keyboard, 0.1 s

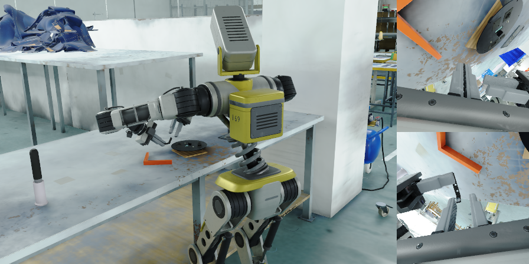R -129 512 1808, -30 71 -64, 71 61 35, 24. L -184 553 1781, 68 65 33, 35 -69 63, 2. Base. Camera 649, -1 27 96, 100 3 0

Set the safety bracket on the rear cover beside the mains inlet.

L> d3 r1 w6 l1 x2
